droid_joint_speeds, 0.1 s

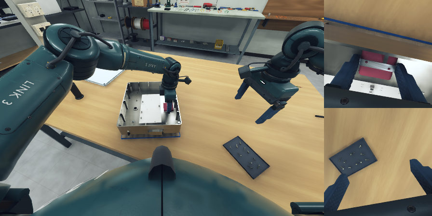R joints 84 69 -71 120 -85 103 -49, 378 -298 198, 0 0 -100, 98 18 0, 102. L joints 101 -5 -127 61 -60 64 -32, 523 -34 57, 0 0 -100, -100 -4 0, 60. Torso joints 328. Base. Head 0 48. Camera 108 0 494, 67 0 -74, 0 -100 0

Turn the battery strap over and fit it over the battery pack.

[0.00, 0.00, 0.00, -0.01, 0.00, 0.00, 0.00, 0.07, -0.03, -0.01, -0.01, -0.03, -0.01, -0.01, -0.01, 0.58, 0.000, 0.000, 0.000, 0.00, 0.00, 0.00]
